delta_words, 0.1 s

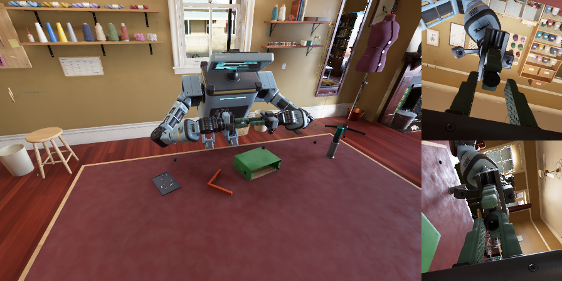R 180 416 887, 98 0 20, 1 -100 -1, 19. L 209 414 892, -98 0 -20, 20 0 -98, 36. Base. Camera 688, 0 51 86, 100 0 0

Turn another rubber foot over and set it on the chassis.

R left 2 near 1 tipaway 0 close 4 L right 21 down 2 away 4 tipaway 0 B500500500
